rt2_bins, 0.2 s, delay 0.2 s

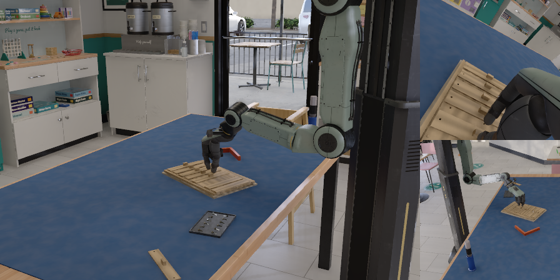R 342 -374 59, 3 -6 -100, 26 -96 6, 4, tips 19 39 149, 21 73 150, 8 53 89, -13 48 79. Base. Camera 741 1207 637, -23 -93 -28, -97 24 -1

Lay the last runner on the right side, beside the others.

0 131 131 128 128 128 130 240 128 126 128 127 131 128 128 128 128 128 128 128 128 128 128
